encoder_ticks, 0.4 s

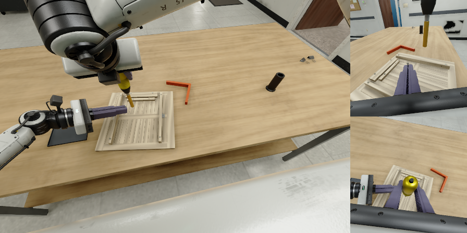R joints 116 2 -102 101 -105 79 -80, 495 65 269, 62 2 -78, 3 -100 0, 32. L joints 36 48 -53 84 -49 45 -81, 528 112 87, 28 -90 -34, -95 -31 7, 2. Torso joints 343. Base. Head -12 55. Camera 140 -15 541, 56 -12 -82, -21 -98 0
3371,2072,884,3196,854,2947,1143,32,2460,2599,1448,3004,1485,2563,1127,2,343,0,0,2048,1911,2673

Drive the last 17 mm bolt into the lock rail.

3375,2059,886,3210,859,2970,1188,0,2447,2512,1493,2899,1569,2789,940,0,343,0,0,2048,1912,2673
